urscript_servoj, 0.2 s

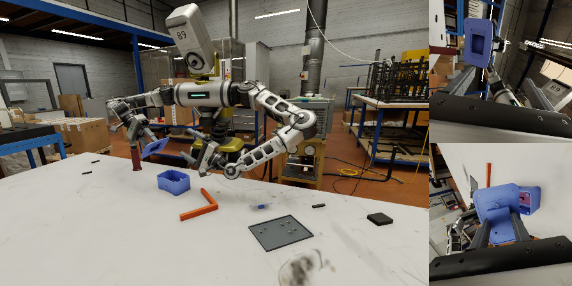R joints 69 66 -75 127 -72 48 -126, 351 -88 186, 5 76 -64, -5 -64 -77, 40. L joints 57 56 -102 109 27 60 -64, 319 58 195, -1 -91 42, -1 42 91, 96. Torso joints 370. Base. Camera 934 491 406, -86 -44 -28, -44 90 -5
servoj([1.2009, 1.1549, -1.3173, 2.2219, -1.2594, 0.8341, -2.2019]) # right
rq_move(162) # right
servoj([0.9878, 0.9859, -1.7820, 1.9030, 0.4768, 1.0438, -1.1152]) # left
rq_move(33) # left
set_torso([0.370])
set_base([0.000, 0.000, 0.0000])

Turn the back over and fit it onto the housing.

servoj([1.1901, 1.0922, -1.3243, 2.2703, -1.2400, 0.6959, -2.1913]) # right
rq_move(185) # right
servoj([0.9868, 0.9905, -1.7797, 1.9131, 0.4852, 1.0381, -1.1127]) # left
set_torso([0.368])
